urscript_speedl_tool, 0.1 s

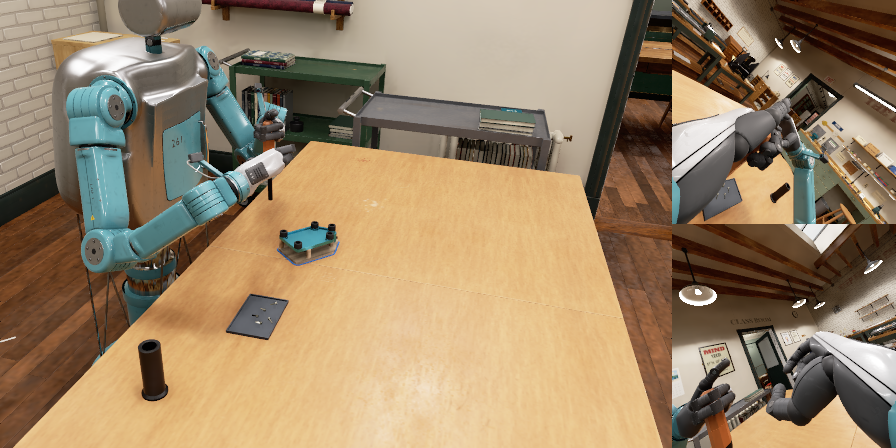R -109 438 1190, 17 13 98, 88 -46 -10, 11, tips 17 28 107, 17 65 108, 7 44 74. L -182 425 1277, -60 -3 -80, -80 2 60, 0, tips 66 -94 79, 22 -36 64, 4 -35 62. Base. Camera 783, 2 45 89, 100 -4 0

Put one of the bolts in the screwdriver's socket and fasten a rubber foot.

speedl(in_tool([-0.126, -0.054, -0.045, 0.53, -0.33, -0.22]), a=5) # right
rq_move(225) # right
set_thumb([0.000, 0.000, 0.000]) # right
set_index([0.000, 0.000, 0.000]) # right
set_middle([0.000, 0.000, 0.000]) # right
speedl(in_tool([0.136, -0.115, -0.008, 0.21, 0.06, 0.06]), a=5) # left
rq_move(255) # left
set_thumb([0.000, 0.000, 0.000]) # left
set_index([0.000, 0.000, 0.000]) # left
set_middle([0.000, 0.000, 0.000]) # left
set_base([0.000, 0.000, 0.00])
